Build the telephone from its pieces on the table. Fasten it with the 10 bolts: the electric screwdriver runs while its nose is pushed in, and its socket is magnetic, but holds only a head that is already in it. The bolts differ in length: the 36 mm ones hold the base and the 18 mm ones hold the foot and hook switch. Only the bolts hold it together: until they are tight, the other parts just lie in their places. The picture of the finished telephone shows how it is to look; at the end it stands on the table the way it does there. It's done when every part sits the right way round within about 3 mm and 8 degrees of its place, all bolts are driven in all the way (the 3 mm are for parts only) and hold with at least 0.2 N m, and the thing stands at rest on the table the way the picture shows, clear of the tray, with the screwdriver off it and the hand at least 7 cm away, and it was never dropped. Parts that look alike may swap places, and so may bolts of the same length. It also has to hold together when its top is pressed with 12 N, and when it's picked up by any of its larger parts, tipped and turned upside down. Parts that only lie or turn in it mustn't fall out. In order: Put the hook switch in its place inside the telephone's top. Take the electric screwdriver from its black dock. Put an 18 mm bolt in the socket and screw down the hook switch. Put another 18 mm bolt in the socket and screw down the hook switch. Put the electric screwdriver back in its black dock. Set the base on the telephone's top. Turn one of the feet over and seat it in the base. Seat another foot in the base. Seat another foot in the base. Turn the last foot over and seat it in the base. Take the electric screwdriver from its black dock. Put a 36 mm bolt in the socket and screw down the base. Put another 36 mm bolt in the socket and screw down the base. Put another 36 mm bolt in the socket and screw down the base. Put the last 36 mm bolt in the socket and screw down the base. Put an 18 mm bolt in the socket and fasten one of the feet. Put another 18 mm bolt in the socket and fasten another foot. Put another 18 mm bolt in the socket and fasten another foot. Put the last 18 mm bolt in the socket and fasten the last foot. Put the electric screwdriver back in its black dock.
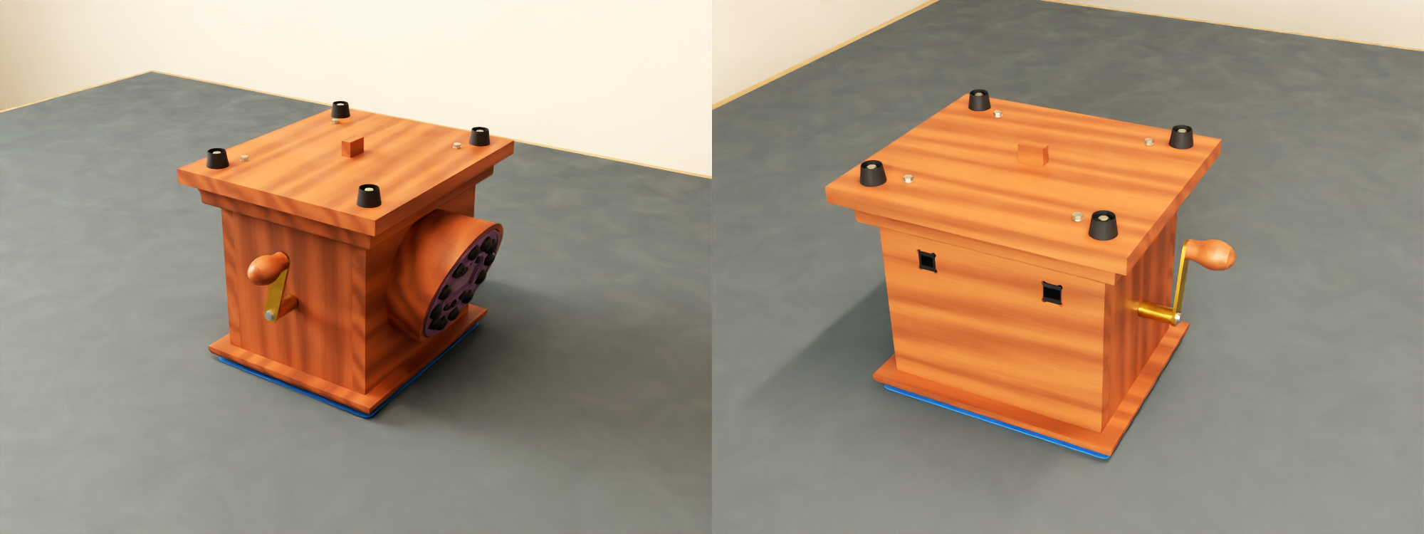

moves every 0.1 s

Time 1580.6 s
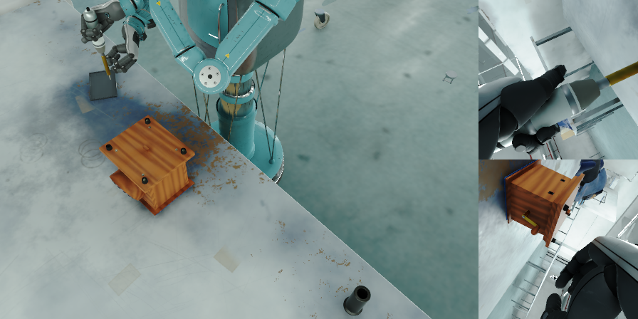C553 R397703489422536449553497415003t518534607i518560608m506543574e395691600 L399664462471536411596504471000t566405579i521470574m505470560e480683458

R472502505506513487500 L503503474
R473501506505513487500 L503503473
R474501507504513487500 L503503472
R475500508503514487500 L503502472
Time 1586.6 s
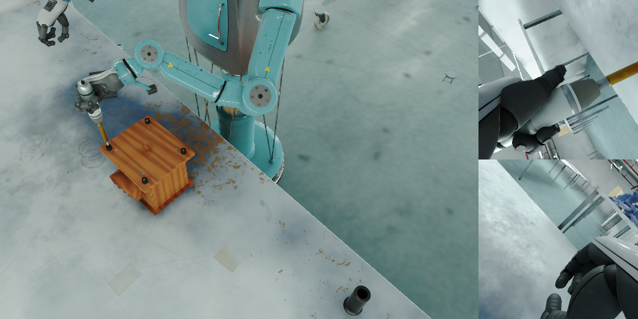C553 R355698510490599487441483421003t518534607i518560608m506543574e388683602 L405675410471537412596504471000t566405579i521470574m505470560e508682437

hold
hold
hold
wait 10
L500500500
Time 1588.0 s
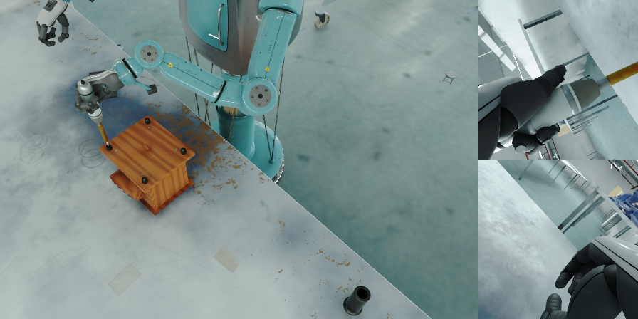C553 R355698510490599487441483421003t518534607i518560608m506543574e388683602 L405675410471537412596504471000t566405579i521470574m505470560e508682437

hold
L500501500
L500502500
L500503501
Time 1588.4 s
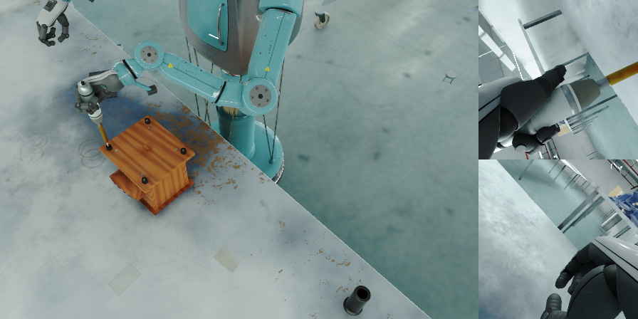C553 R355698510490599487441483421003t518534607i518560608m506543574e388683602 L405675410471537412596504471000t566405579i521470574m505470560e508682437

L500503501
L500502500
L501501500
L501501500
